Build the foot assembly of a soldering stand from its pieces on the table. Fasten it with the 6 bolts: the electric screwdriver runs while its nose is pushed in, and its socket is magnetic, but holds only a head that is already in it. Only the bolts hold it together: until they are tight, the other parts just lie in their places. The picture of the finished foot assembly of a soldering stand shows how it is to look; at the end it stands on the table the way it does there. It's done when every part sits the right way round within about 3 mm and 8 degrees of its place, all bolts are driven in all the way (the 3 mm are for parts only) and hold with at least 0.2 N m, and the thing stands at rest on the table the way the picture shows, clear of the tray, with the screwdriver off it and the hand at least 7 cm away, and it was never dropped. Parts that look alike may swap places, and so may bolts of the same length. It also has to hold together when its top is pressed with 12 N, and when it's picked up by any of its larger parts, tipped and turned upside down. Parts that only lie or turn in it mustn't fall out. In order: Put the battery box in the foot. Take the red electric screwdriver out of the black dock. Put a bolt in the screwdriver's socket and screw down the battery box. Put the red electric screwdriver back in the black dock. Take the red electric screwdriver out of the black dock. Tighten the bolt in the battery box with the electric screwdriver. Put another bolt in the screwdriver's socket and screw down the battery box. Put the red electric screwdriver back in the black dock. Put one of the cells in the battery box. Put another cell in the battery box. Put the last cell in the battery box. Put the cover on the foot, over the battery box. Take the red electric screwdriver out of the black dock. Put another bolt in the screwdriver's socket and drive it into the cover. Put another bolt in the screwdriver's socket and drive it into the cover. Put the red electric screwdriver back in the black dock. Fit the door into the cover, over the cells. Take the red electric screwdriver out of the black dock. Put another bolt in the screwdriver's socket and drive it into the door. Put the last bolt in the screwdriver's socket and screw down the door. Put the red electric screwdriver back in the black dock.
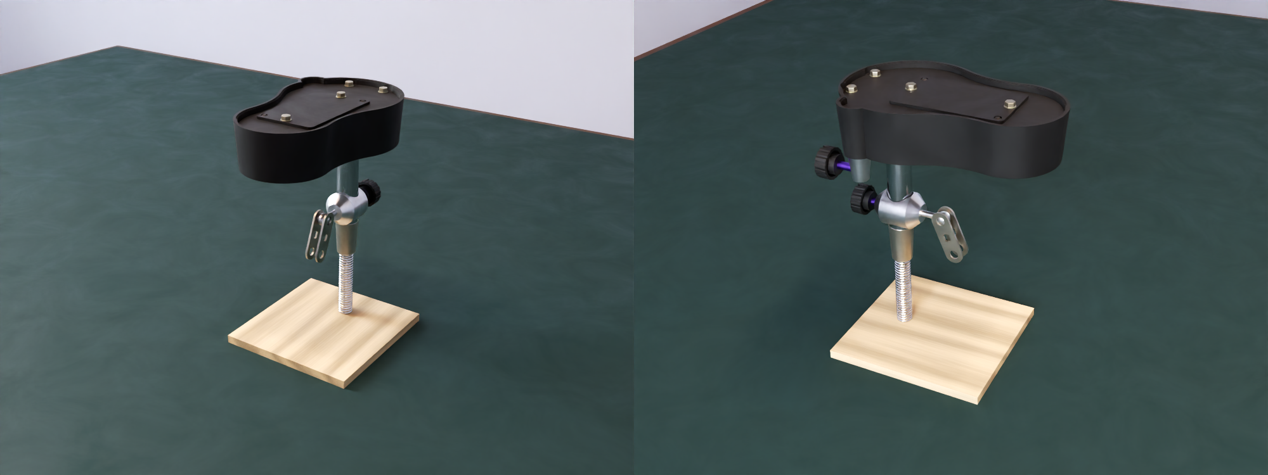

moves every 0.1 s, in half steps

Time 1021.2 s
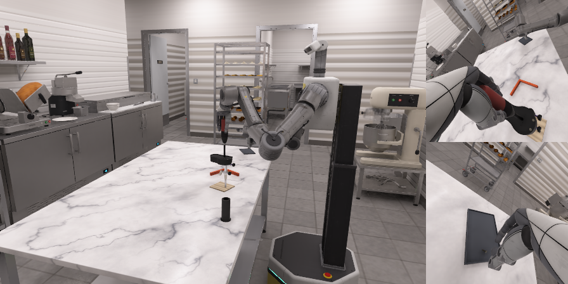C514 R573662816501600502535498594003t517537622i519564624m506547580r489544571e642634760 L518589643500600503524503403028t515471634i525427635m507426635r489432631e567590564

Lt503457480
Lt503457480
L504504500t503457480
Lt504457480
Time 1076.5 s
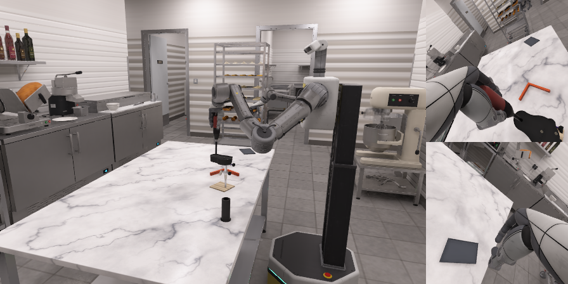C514 R583606837499600501402499521003t517537622i518565624m507547579r489544572e693573821 L507586652499600505524505403029t515471634i524427635m506426635r489432631e558584568

L502502501t505457480
L503500499t505457480
L503500497t505457480
L503500497t505457480
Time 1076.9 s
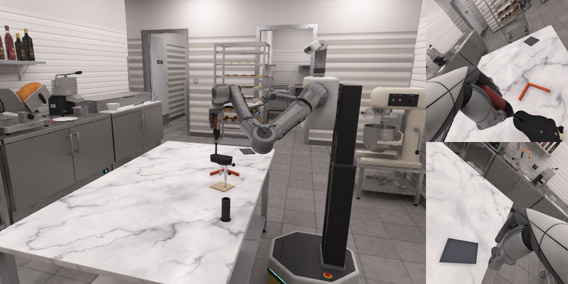C514 R583606837499600501402499521003t517537622i518565624m507547579r489544572e693573821 L507587652499600505523505403029t515471634i524427635m506426635r489432631e558584568

Lt505457480
Lt505457480
Lt505457480
Lt505457480
Lt505457480
Lt505457480
Lt505457480
L501498498t505457480
L501500498t505457480
L503502499t504457480
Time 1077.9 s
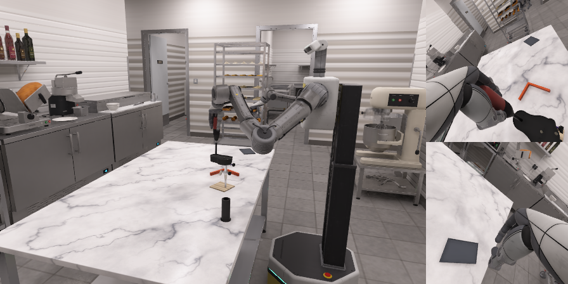C514 R583606837499600501402499521003t517537622i518565624m507547579r489544572e693573821 L507588652499600505523505403029t515471634i524427635m506426635r489432631e558584568

L503502499t504457480
L503502499t504457480
L501502498t504457480
Lt504457480
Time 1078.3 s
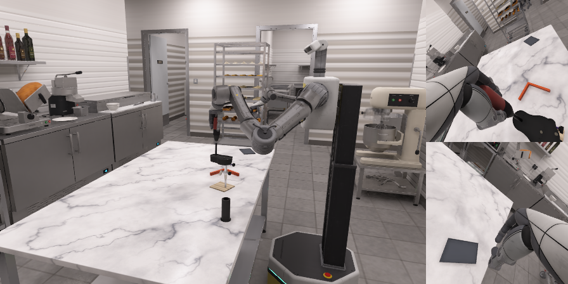C514 R583606837499600501402499521003t517537622i518565624m507547579r489544572e693573821 L507588653499600505523505403029t515471634i524427635m506426635r489432631e559585569

L502504496t504457481
Lt504457481
Lt504457481
Lt504457480
Lt504457480
Lt504457480
L501504498t503457481
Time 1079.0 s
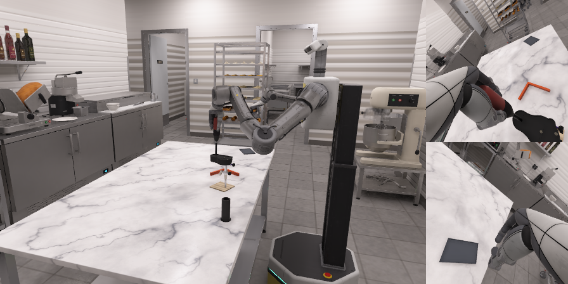C514 R583606837499600501402499521003t517537622i518565624m507547579r489544572e693574821 L507588652499600505523505403029t515471634i524427635m506426635r489432631e559585568

Lt503457481
Lt503457480
Lt503457480
Lt503457480
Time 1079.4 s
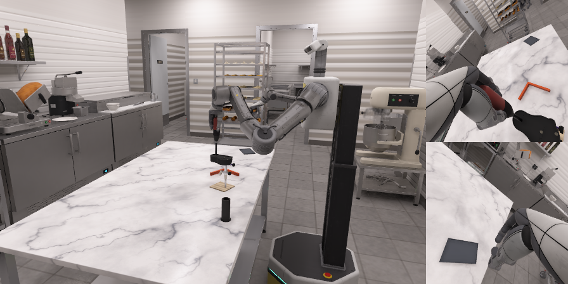C514 R583606837499600501402499521003t517537622i518565624m507547579r489544572e693573821 L507589653499600505523505403029t515471634i524427635m506426635r489432631e559585569

L502504496t503457481
Lt503457481
Lt503457480
Lt503457480
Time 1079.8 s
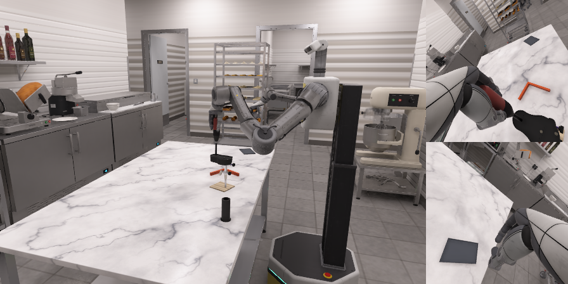C514 R583606837499600501402499521003t517537622i518565624m507547579r489544572e693573821 L507589652498600505523505403029t515471634i524427635m506426635r489432631e559585569

Lt503457480
Lt503457480
Lt503457480m500516494
L501504498t502457480
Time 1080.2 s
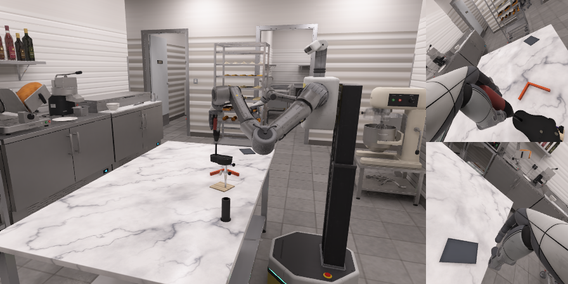C514 R583606837499600501402499521003t517537622i518565624m507547579r489544572e693573821 L507589652498600505523505403029t515471634i524427635m506425635r489432631e559585568

Lt502457480
Lt502457481
L502504496t502457481
Lt502457480
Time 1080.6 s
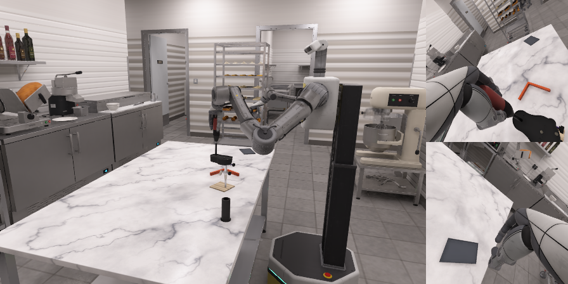C514 R583606837499600501402499521003t517537622i518565624m507547579r489544572e693573821 L507589653498600505523505403029t515471634i524427635m506425635r489432631e559585569

Lt502457480
Lt502457480
L502504496t502457481
Lt502457481
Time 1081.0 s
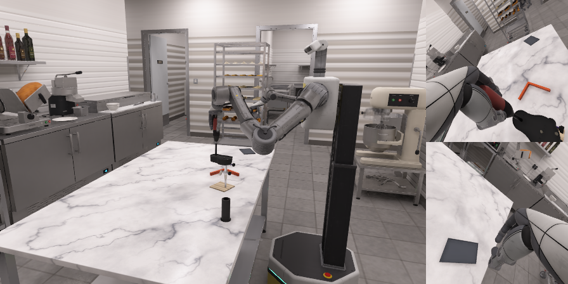C514 R583606837499600501402499521003t517537622i518565624m507547579r489544572e693573821 L507589652498600505523505403029t515471634i524427635m506425635r489432631e559585569

Lt502457480
Lt502457480
L503504499t501457480
Lt501457480
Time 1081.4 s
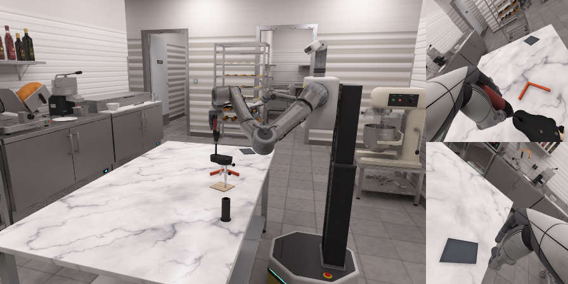C514 R583606837499600501402499521003t517537622i518565624m507547579r489544572e693573821 L507589653498600505524505403029t515471634i524427635m506425635r489432631e559585569

Lt501457480
Lt501457480
Lt501457480
Lt501457480
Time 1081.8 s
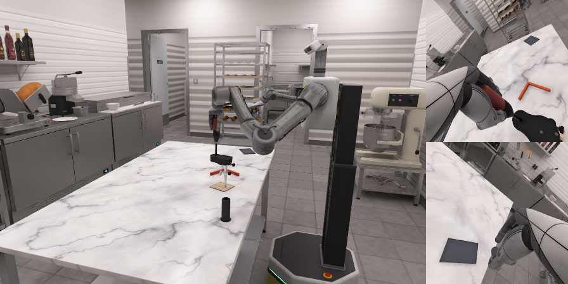C514 R583606837499600501402499521003t517537622i518565624m507547579r489544572e693573821 L507589653498600505524505403029t515471634i524427635m506425635r489432631e559585569

Lt501457480
Lt501457480
Lt501457480
Lt501457480
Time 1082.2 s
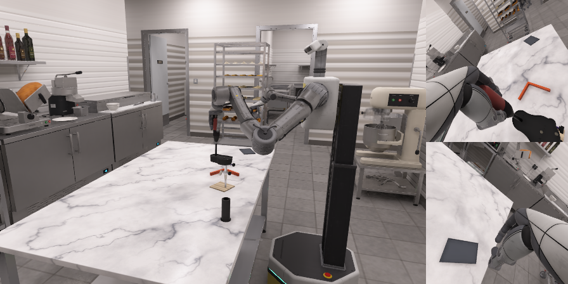C514 R583606837499600501402499521003t517537622i518565624m507547579r489544572e693573821 L507589653498600505523505403029t515471634i524427635m506425635r489432631e559585569

Lt501457480
Lt501457480
Lt500457480
L502504496t500457480
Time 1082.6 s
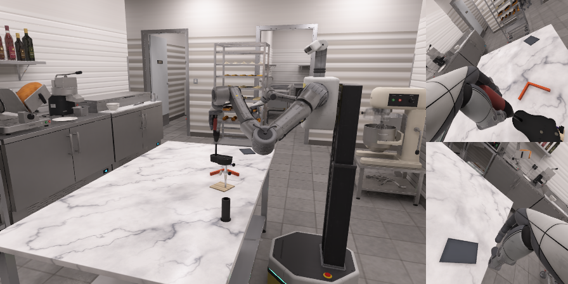C514 R583606837499600501402499521003t517537622i518565624m507547579r489544572e693573821 L507589653498600505523505403029t515471634i524427635m506425635r489432631e559585569

Lt500457480
Lt500457480
L502504496t500457480
Lt500457480
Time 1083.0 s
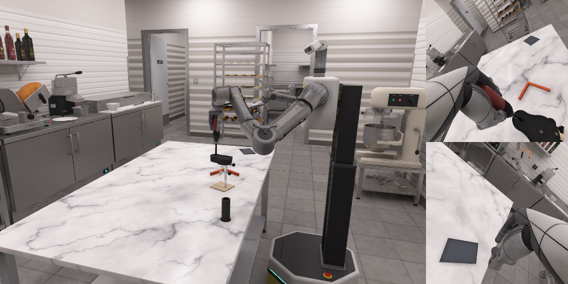C514 R583606837499600501402499521003t517537622i518565624m507547579r489544572e693573821 L507589653498600505523505403029t515471634i524427635m506425635r489432631e559585569

Lt500457480
Lt500457480
Lt500457480
Lt500457480
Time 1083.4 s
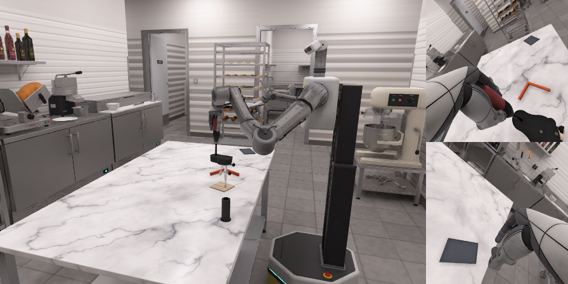C514 R583606837499600501402499521003t517537622i518565624m507547579r489544572e693573821 L507589653498600505524505403029t515471634i524427635m506425635r489432631e559585569

Lt500457480
Lt499457480
Lt499457480
Lt499457480
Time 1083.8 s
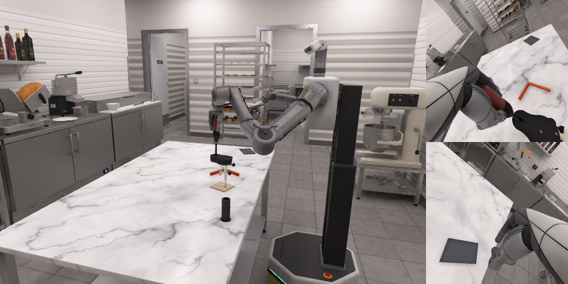C514 R583606837499600501402499521003t517537622i518565624m507547579r489544572e693573821 L507589653498600505523505403029t515471634i524427635m506425635r489432631e559585569

Lt499457480
Lt499457480
Lt499457480
L502504496t499457480
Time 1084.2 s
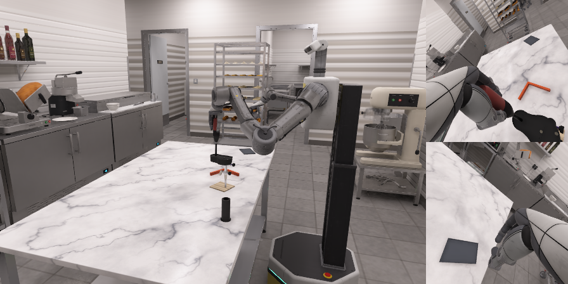C514 R583606837499600501402499521003t517537622i518565624m507547579r489544572e693573821 L507589653498600505523505403029t515471634i524427635m506425635r489432631e559585569

L502506496t499457480
Lt499457480
Lt499457480
Lt499458481m501516494
